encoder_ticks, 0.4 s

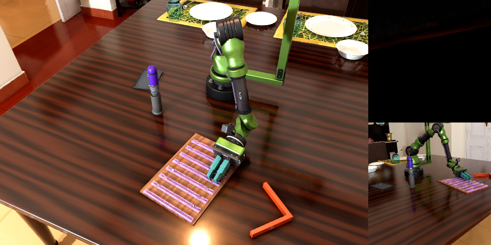R joints -16 50 16 121 -162 84 -41, 489 126 31, 92 -20 -33, 21 98 0, 14. Camera 1064 321 819, -66 -33 -68, -41 91 -4
1867,2613,2228,3428,210,3003,1584,14

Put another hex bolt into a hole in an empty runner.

1871,2591,2232,3438,220,2993,1580,26
